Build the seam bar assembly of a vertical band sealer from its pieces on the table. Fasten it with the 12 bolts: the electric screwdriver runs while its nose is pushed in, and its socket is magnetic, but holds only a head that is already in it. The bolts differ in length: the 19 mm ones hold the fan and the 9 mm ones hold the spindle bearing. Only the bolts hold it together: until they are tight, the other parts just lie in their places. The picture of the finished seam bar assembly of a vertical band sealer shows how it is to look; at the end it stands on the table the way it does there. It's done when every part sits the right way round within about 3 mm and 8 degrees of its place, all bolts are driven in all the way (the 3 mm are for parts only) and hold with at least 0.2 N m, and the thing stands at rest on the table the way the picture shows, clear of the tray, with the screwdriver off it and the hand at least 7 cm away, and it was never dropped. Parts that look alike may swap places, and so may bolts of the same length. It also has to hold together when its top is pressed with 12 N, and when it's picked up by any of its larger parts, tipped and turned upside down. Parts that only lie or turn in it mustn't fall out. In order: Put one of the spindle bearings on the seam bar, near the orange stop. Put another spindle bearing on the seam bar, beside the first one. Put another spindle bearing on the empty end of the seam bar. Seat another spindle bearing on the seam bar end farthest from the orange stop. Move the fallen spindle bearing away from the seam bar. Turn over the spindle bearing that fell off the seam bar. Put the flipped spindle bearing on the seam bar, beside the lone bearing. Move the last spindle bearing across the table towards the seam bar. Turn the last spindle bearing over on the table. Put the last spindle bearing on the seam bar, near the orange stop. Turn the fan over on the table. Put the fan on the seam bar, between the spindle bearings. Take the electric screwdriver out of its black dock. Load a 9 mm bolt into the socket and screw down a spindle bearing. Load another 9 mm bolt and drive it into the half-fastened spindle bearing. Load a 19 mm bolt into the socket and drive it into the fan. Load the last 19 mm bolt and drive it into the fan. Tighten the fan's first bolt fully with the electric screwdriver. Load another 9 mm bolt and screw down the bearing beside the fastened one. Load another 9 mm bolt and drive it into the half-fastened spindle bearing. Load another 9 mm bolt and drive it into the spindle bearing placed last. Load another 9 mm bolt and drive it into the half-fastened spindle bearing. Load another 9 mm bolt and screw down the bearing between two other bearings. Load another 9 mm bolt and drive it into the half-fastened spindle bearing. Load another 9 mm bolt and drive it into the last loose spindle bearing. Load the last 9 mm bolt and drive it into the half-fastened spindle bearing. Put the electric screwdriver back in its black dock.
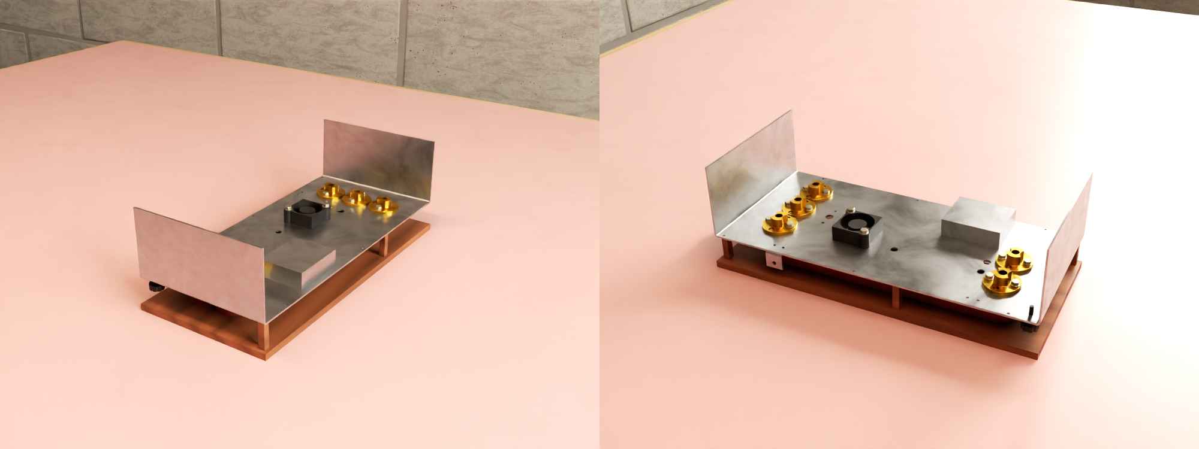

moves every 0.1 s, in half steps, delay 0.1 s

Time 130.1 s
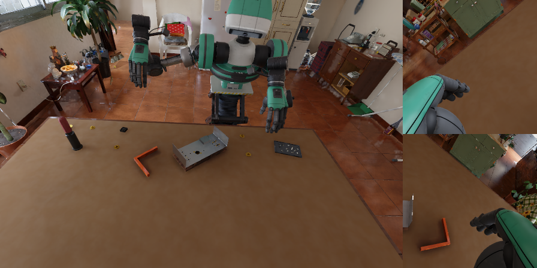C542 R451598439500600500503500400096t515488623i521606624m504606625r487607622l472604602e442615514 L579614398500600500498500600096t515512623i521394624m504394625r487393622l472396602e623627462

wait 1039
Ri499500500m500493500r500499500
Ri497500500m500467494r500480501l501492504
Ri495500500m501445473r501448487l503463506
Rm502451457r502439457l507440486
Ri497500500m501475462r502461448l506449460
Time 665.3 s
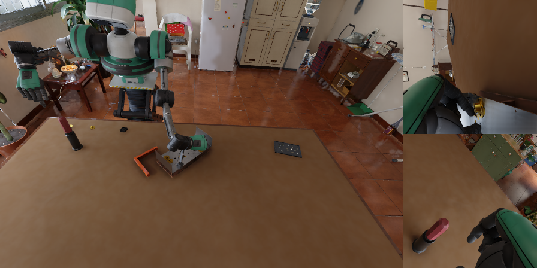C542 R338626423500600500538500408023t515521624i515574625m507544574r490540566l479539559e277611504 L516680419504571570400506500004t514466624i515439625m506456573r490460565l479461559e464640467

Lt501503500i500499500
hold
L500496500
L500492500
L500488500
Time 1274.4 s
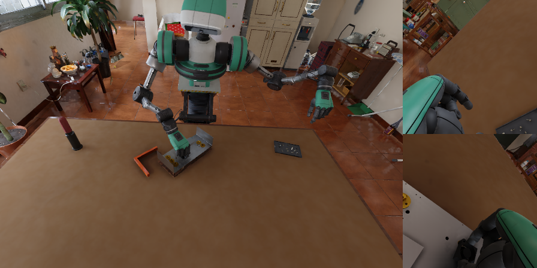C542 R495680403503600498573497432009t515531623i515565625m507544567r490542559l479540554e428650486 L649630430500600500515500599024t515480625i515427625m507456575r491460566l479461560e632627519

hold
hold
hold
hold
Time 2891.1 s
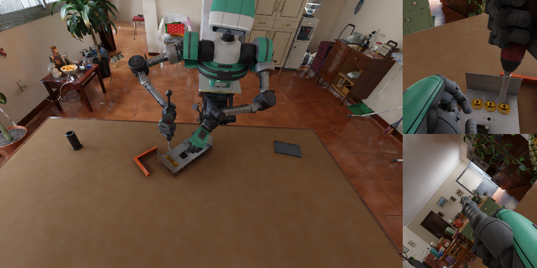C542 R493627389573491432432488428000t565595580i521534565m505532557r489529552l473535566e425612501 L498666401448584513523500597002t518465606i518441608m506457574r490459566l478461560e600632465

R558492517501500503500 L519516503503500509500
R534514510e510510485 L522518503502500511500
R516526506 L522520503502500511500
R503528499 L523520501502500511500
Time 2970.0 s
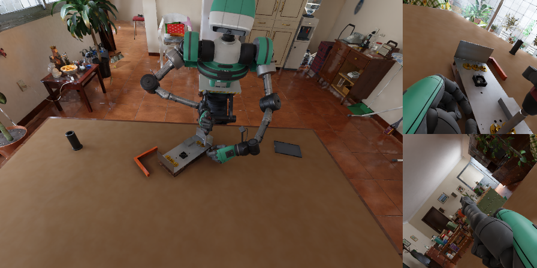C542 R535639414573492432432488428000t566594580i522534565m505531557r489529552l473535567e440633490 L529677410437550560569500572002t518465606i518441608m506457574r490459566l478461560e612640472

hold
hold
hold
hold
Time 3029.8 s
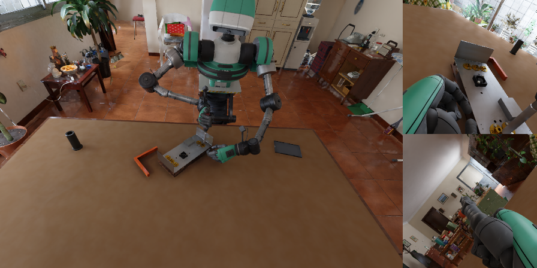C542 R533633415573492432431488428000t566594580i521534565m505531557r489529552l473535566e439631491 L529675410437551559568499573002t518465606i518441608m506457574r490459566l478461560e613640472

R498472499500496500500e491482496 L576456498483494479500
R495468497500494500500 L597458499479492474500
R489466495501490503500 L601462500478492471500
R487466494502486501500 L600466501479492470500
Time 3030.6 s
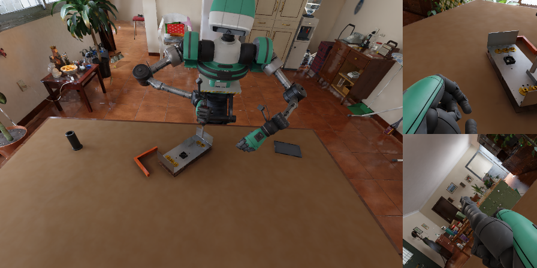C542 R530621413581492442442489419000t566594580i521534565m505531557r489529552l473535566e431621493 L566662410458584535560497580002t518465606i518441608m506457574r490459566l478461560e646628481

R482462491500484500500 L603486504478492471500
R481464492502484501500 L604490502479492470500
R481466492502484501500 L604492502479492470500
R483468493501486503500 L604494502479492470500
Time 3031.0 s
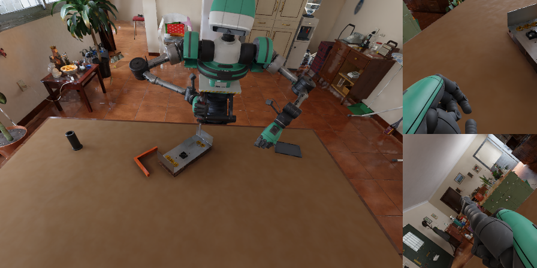C542 R527614412587492452451489413000t566594580i521534565m505531557r489529552l473535566e427614497 L588660410475595519554497584002t518465606i518441608m506457574r490459566l478461560e659619490

R486472493501488503500 L603498501478492468500
R487474494500490500500 L595500501480494472500
R489478495500492500500 L584498500482494476500
R491484496502494501500 L558498500488496482500
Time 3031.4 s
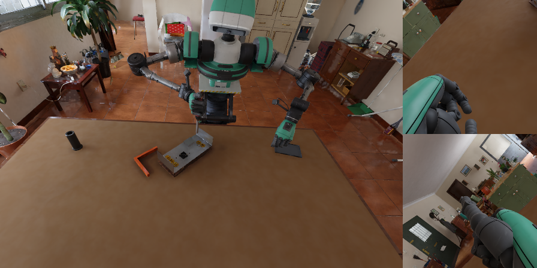C542 R525609411591492459458489410000t566594580i521534565m505531557r489529552l473535566e424609500 L608659410494600504549500587002t518465606i518441608m506457574r490459566l478461560e667613500

L528498502
R498498499
R500500500499500502500
hold
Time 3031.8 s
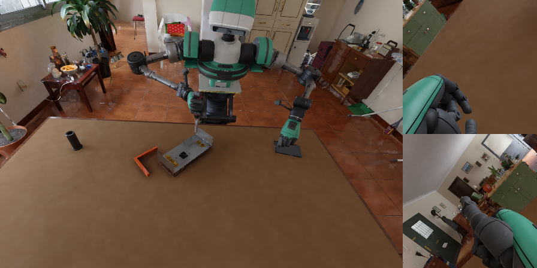C542 R524607410592492461460490409000t566594580i521534565m505531557r489529552l473535566e423608501 L614659410500600500548500588002t518465606i518441608m506457574r490459566l478461560e669610504

hold
L500500500
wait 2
B500499500
B500496500
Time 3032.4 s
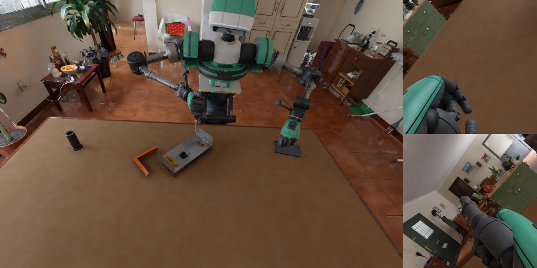C542 R524607410592492461460489409000t566594580i521534565m505531557r489529552l473535566e424608501 L614659409500600500548500588002t518465606i518441608m506457574r490459566l478461560e669610504

B500490500
B500483500
B500476500
B500469500
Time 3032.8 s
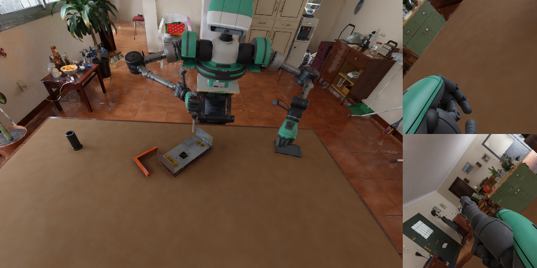C542 R520607410592493461460489409000t566594580i521534565m505531557r489529552l473535566e420608501 L610660409499600500548500588002t518465606i518441608m506457574r490459566l478461560e665610503

B500463500
B501458500
B501453500
B500448500
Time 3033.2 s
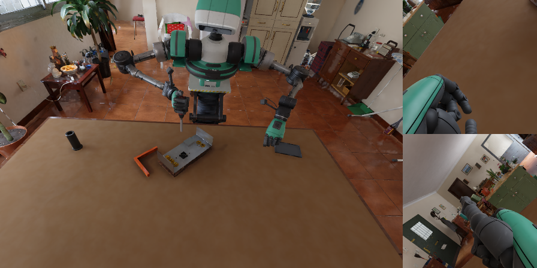C542 R504607410592493461460489409000t566594580i521534565m505531557r489529552l473535566e406608501 L594659409499600500548500588002t518465606i518441608m506457574r490459566l478461560e651610503

B500444500
B500440500
B501436500
B501433500
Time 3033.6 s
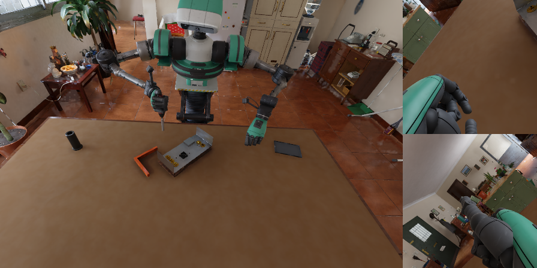C542 R481607410592493461460489409000t566594580i521534565m505531557r489529552l473535566e384608500 L571659409499600500548500588002t518465606i518441608m506457574r490459566l478461560e629610503

B501432500
B500430500
B500429500
R501498503 B500429500
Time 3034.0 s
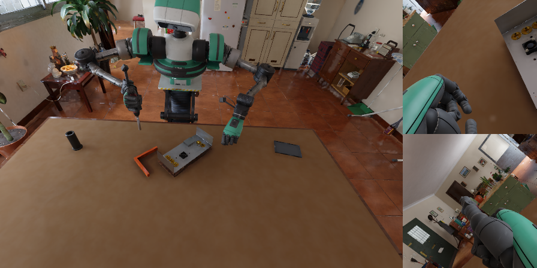C542 R453607409592493461460489409000t566594580i521534565m505531557r489529552l473535566e357608500 L544659408499600500548500588002t518465606i518441608m506457574r490459566l478461560e602610502

B501430500
B501431500
B501432500
B500435500
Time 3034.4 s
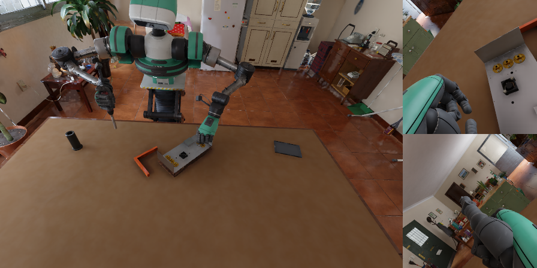C542 R428607408592492461460489409000t566594580i521534565m505531557r489529552l473535566e328608499 L519659407500600500548500588002t518465606i518441608m506457574r490459566l478461560e573610501

B500438500
B500442500
B500445500
B501450500
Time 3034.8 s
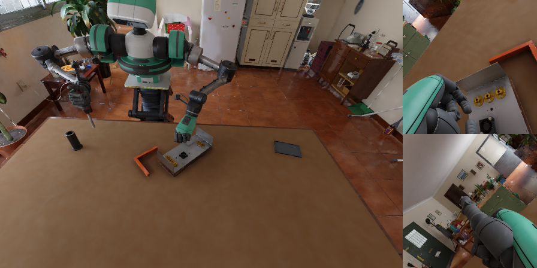C542 R400607408592492461460489409000t566594580i521534565m505531557r489529552l473535566e303608499 L491659407500600500548500588002t518465606i518441608m506457574r490459566l478461560e548610501

B501455500
B500461499
B500467500
B500473500
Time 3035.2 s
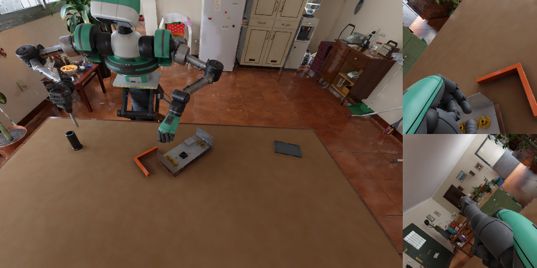C542 R384608407592492461460489409000t566594580i521534565m505531557r489529552l473535566e284608498 L474659406500600500548500588002t518465606i518441608m506457574r490459566l478461560e529610500

B500479500
B500485500
B500492500
hold
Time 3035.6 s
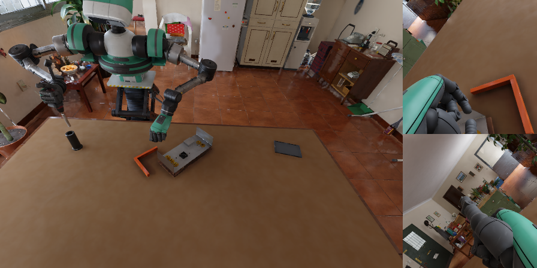C542 R375607407592492461460489409000t566594580i521534565m505531557r489529552l473535566e275608498 L465659406500600500548500588002t518465606i518441608m506457574r490459566l478461560e520610500

hold
hold
hold
hold
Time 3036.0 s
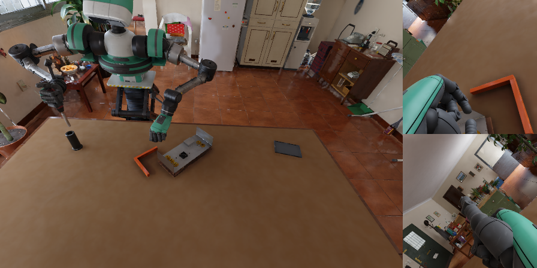C542 R375607407592493461460489409000t566594580i521534565m505531557r489529552l473535566e275608498 L465659406499600500548500588002t518465606i518441608m506457574r490459566l478461560e520610500

hold
hold
hold
hold
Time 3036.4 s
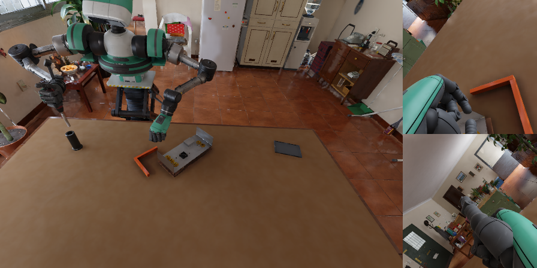C542 R375607407592492461460489409000t566594580i521534565m505531557r489529552l473535566e275608498 L465659406500600500548500588002t518465606i518441608m506457574r490459566l478461560e520610500

hold
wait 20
R492502497500510500500 L495486504
R484508492500522500500 L489470509
R478514490500530500500 L471458519
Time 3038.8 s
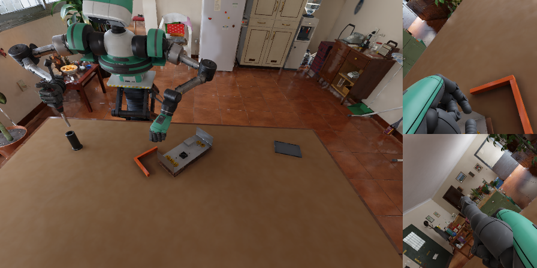C542 R374607407591492459458489410000t566594580i521534565m505531557r489529552l473535566e275608498 L465659406499600500548500588002t518465606i518441608m506457574r490459566l478461560e520610500

R475514491502534501500 L449460533
R474516492502534501500 L431468543
R477518492502534501500 L425474548
R483524493500524500500 L422480549
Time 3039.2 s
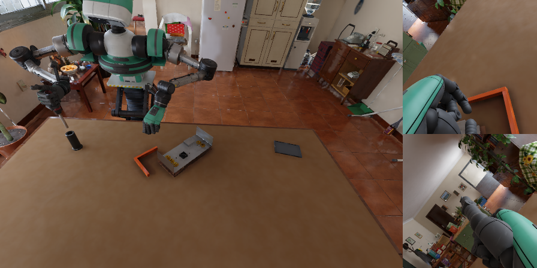C542 R369610404580492440440489421000t566594580i521534565m505531557r489529552l473535566e276611496 L456651412500600500548500588002t518465606i518441608m506457574r490459566l478461560e520609500

R492526497500512500500 L422484549
R498522499 L432490544
L444492537
L465496524
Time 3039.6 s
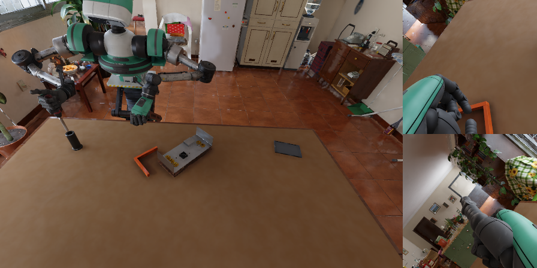C542 R366616403573492432431490428000t566594580i521534565m505531557r489529552l473535566e278614494 L441648421500600500548500588002t518465606i518441608m506457574r490459566l478461560e518611496

L483498511
hold
hold
hold
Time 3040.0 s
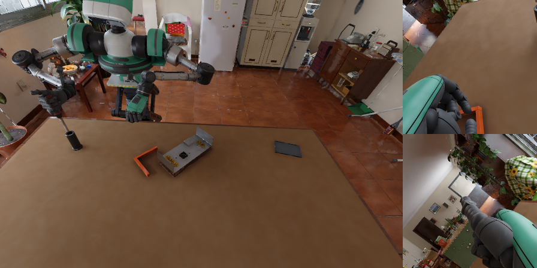C542 R366616403573492432431490428000t566594580i521534565m505531557r489529552l473535566e278614494 L436647424500600500548500588002t518465606i518441608m506457574r490459566l478461560e517613494

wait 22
R499502504
R497508508
R496514509
R496520507
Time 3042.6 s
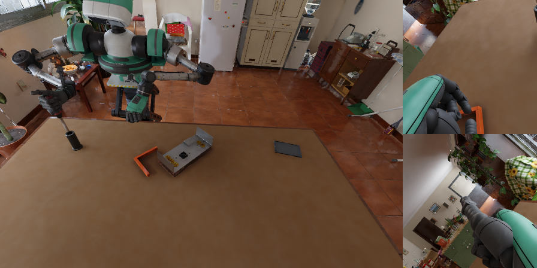C542 R366617403573492432431490428000t566594580i521534565m505531557r489529552l473535566e278614495 L436647424500600500548500588002t518465606i518441608m506457574r490459566l478461560e517613494

R498528503
R500540500
R501550498
R500552500
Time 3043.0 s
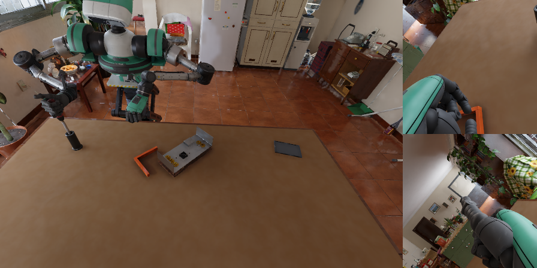C542 R366622404573492432431490428000t566594580i521534565m505531557r489529552l473535566e278616496 L436647424500600500548500588002t518465606i518441608m506457574r490459566l478461560e517613494

R501548503
R499538502
R499526502
R500516500e503500495
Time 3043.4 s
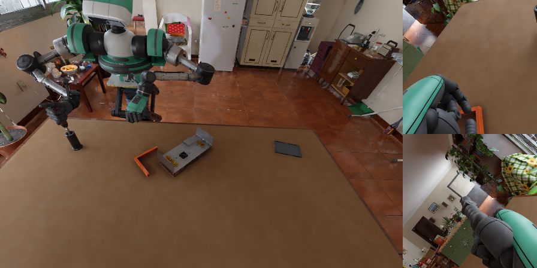C542 R366632404573492432431490428000t566594580i521534565m505531557r489529552l473535566e280620496 L436647424500600500548500588002t518465606i518441608m506457574r490459566l478461560e517613494

R502510501
hold
hold
hold
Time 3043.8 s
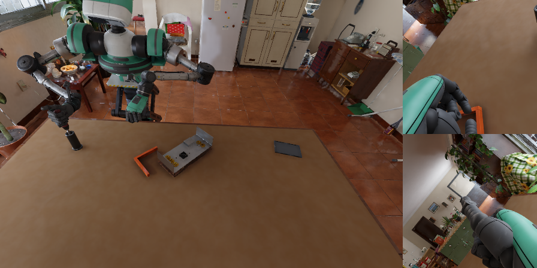C542 R366635404573492432431490428000t566594580i521534565m505531557r489529552l473535566e280621495 L436647424500600500548500588002t518465606i518441608m506457574r490459566l478461560e517613494

hold
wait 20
R499506502
R499516502
R501526503
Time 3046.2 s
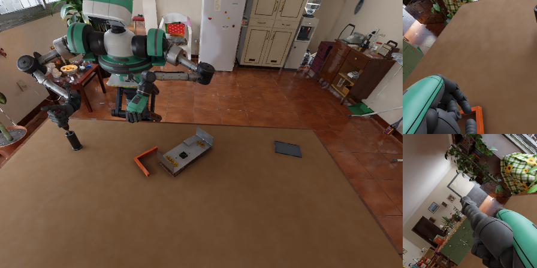C542 R365636404573492432431490428000t566594580i521534565m505531557r489529552l473535566e280621495 L436647424500600500548500588002t518465606i518441608m506457574r490459566l478461560e517613494

R502530501
R500526500
R501516498
R500508500
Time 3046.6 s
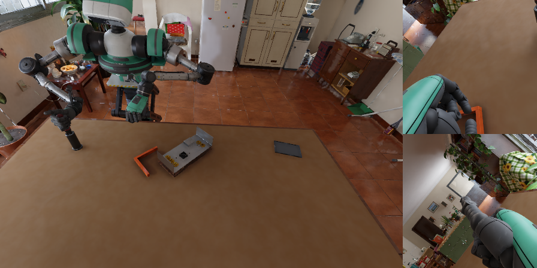C542 R366641404573492432431490428000t566594580i521534565m505531557r489529552l473535566e281623495 L436647424500600500548500588002t518465606i518441608m506457574r490459566l478461560e517613494

R502504501
R501500503
R499498504
R498498503
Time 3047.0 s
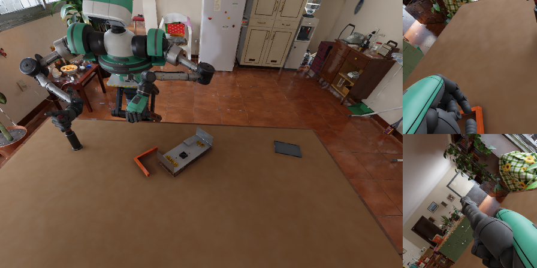C542 R366642404573492432431490428000t566594580i521534565m505531557r489529552l473535566e282624495 L436647424500600500548500588002t518465606i518441608m506457574r490459566l478461560e517613494

R497500501
R497500498
R499500497
R501500498
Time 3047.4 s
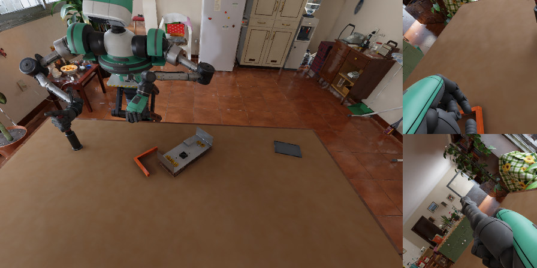C542 R365642404573492432431490428000t566594580i521534565m505531557r489529552l473535566e281624495 L436647424500600500548500588002t518465606i518441608m506457574r490459566l478461560e517613494

R503502499
R502502501
hold
hold
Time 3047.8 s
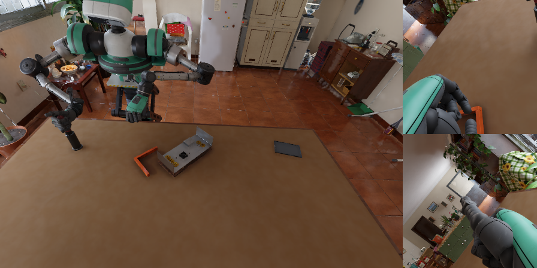C542 R366643404573492432431490428000t566594580i521534565m505531557r489529552l473535566e282624495 L436647424500600500548500588002t518465606i518441608m506457574r490459566l478461560e517613494

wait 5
R499500502
R499502502
R499506502
R500506500
hold
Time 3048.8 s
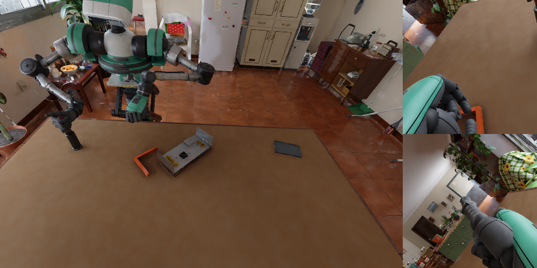C542 R366644404573492432431490428000t566594580i521534565m505531557r489529552l473535566e282624495 L436647424500600500548500588002t518465606i518441608m506457574r490459566l478461560e517613494

R499504502
R499504502t499501500i501502497m500502498r500502499l500501498
Ri500507514m500505517r500504518l499507508
Rt499501500i500526533m500522541r500519540l497520519
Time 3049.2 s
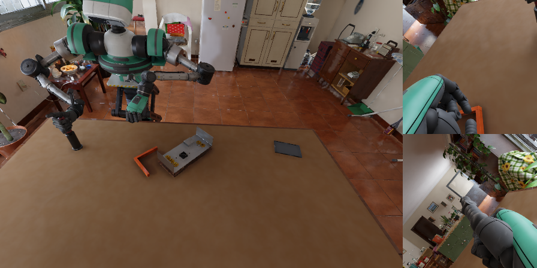C542 R366645404572492432431490428000t566594580i522534566m505531558r489529553l473535567e282625495 L436647424500600500548500588002t518465606i518441608m506457574r490459566l478461560e517613494

Rt498501500i501542535m500548547r498543546l496529521
Ri501536522m500545530r498547533l497524514
Ri501523507m500527512r498527513l498512505
Rm499512504r499511503l499506501
